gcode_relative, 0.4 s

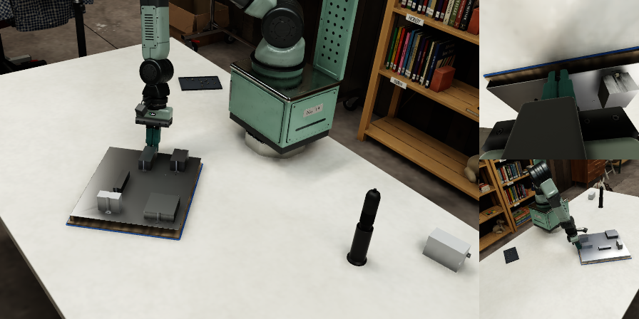R 370 -119 798, 20 19 -96, -70 71 0, 6. Camera 1040 1033 1687, -54 -62 -57, -78 62 7

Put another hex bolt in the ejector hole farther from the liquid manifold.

G91 G1 X0.0 Y0.0 Z0.0 A0.0 B0.0 C0.0 S10.1
